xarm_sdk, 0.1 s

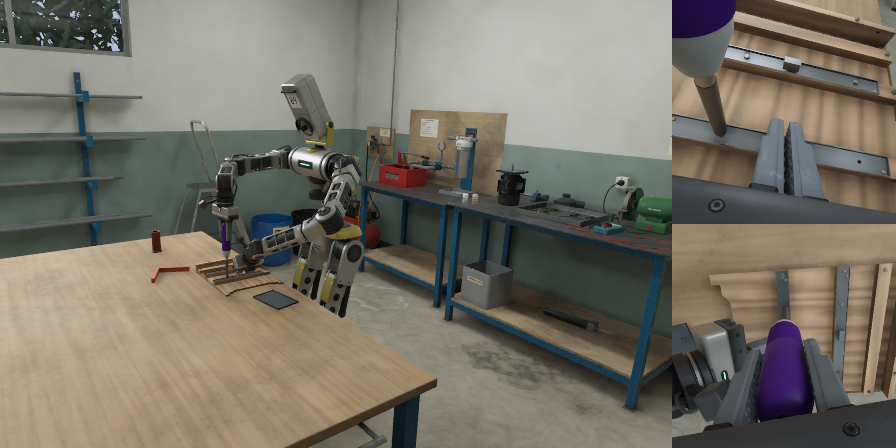R 499 51 197, 1 0 -100, 17 -98 0, 33. L 446 54 50, 0 -79 -62, -100 -1 1, 3. Base. Camera 1187 1719 708, -57 -78 -25, -81 58 3
right.set_servo_cartesian([498.8, 51.3, 196.7, 179.8, -0.7, 10.1])
right.set_gripper_position(256)
left.set_servo_cartesian([446.1, 53.9, 50.4, 179.5, -51.9, -89.3])
left.set_gripper_position(25)
base.move(0.0, 0.0, 0.0)

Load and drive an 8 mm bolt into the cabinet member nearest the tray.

right.set_servo_cartesian([498.8, 51.3, 195.7, 179.8, -0.8, 10.1])
right.set_gripper_position(183)
left.set_servo_cartesian([446.1, 54.0, 50.5, 179.5, -51.9, -89.3])
left.set_gripper_position(51)
base.move(0.1, 0.0, 0.0)
